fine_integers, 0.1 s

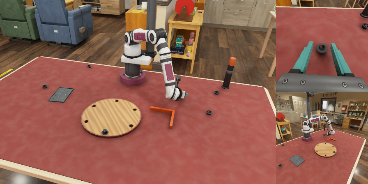R 126 335 32, -85 15 -50, 17 98 0, 48. Camera 1225 368 724, -81 -22 -54, -27 96 1
12553,33505,3206,-1839,-20899,-1055,4768

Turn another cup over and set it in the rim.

12649,33531,2406,-1841,-20902,-1058,4768
